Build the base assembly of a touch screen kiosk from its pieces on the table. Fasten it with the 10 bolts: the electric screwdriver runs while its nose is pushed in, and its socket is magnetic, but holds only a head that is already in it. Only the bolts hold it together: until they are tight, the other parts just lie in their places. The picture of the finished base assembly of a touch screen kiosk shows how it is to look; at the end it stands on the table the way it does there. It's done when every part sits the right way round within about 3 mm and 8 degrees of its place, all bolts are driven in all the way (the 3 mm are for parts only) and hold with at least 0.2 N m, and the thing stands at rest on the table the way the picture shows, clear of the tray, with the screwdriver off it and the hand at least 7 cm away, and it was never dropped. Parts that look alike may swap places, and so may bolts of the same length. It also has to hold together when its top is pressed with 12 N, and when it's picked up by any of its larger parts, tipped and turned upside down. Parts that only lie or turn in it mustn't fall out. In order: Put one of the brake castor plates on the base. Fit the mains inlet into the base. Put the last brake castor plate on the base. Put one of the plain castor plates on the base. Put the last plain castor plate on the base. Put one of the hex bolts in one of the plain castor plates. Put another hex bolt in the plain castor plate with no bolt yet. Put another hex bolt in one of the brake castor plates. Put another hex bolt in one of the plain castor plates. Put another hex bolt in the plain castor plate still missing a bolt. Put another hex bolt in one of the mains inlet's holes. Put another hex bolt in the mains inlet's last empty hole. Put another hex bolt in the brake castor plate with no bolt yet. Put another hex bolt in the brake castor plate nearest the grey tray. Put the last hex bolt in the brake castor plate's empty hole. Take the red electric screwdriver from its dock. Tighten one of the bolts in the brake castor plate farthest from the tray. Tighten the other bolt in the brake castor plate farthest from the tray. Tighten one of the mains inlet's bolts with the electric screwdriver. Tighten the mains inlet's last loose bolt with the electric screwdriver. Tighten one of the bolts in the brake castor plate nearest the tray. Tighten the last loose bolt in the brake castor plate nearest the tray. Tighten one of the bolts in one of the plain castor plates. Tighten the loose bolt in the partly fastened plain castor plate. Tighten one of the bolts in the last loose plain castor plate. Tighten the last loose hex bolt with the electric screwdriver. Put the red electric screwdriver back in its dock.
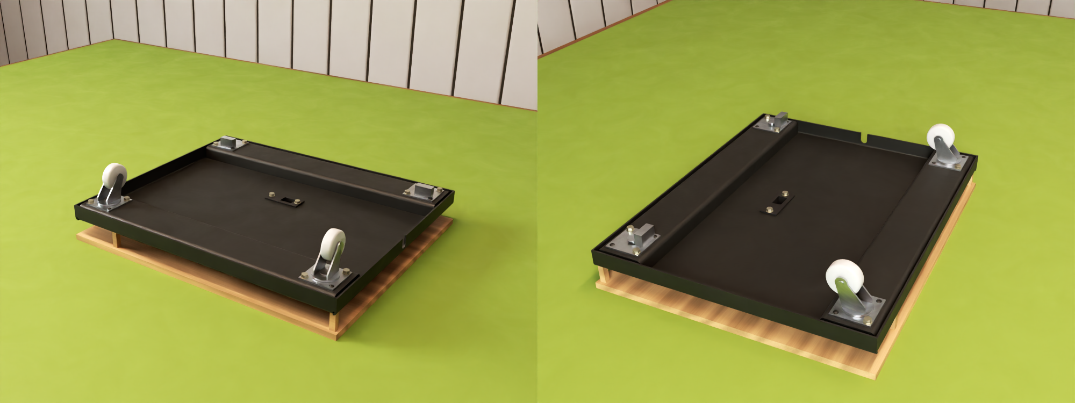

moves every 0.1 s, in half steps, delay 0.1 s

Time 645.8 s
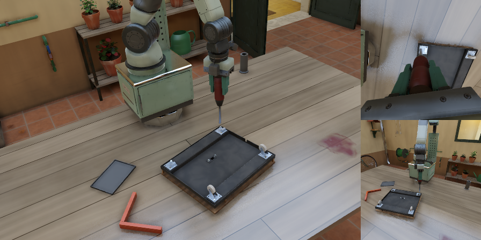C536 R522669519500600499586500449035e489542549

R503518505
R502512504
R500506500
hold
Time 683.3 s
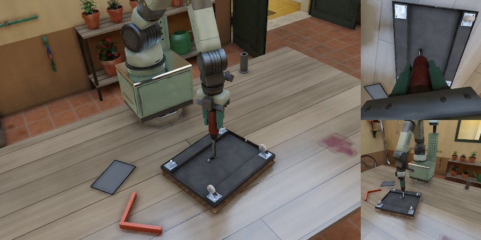C536 R513678483499600499586500448035e495552526

hold
hold
hold
hold
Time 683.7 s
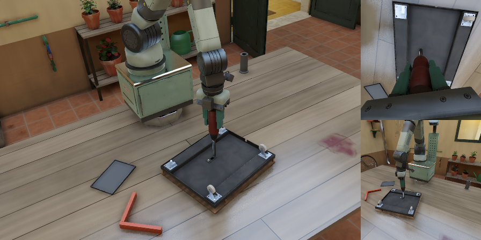C536 R513678483499600499586500448035e495552526

hold
hold
hold
hold
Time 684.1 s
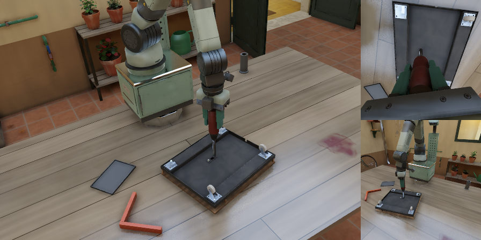C536 R513678483499600499586500448035e495552526

hold
hold
hold
hold
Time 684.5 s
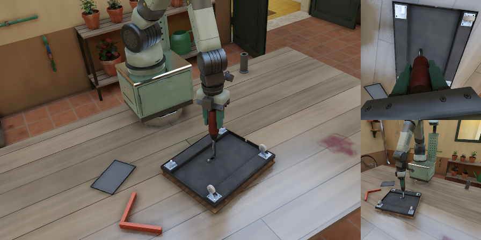C536 R513678483499600499586500448035e495552526

hold
hold
hold
hold
